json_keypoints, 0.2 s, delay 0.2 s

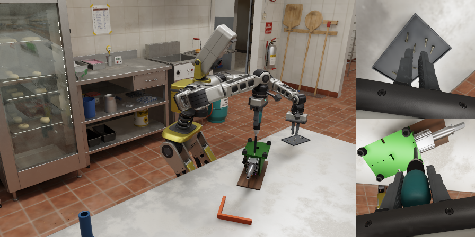R 440 -237 281, 0 0 -100, -1 -100 0, 35. L 532 251 63, 1 0 -100, -100 3 -1, 11. Base. Camera 799 -1554 798, -47 81 -35, 86 51 -1
{"right": {"points": [440.5, -237.4, 401.0, 440.7, -210.2, 280.9, 440.0, -264.8, 281.0]}, "left": {"points": [531.6, 250.6, 182.5, 516.9, 251.2, 62.5, 547.5, 250.4, 62.6]}, "base": [0.0, 0.0, 0.000]}

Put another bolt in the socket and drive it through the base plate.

{"right": {"points": [440.3, -237.1, 398.3, 440.7, -215.0, 278.3, 440.1, -260.0, 278.4]}, "left": {"points": [531.5, 250.6, 182.6, 516.8, 251.3, 62.6, 547.4, 250.4, 62.7]}}
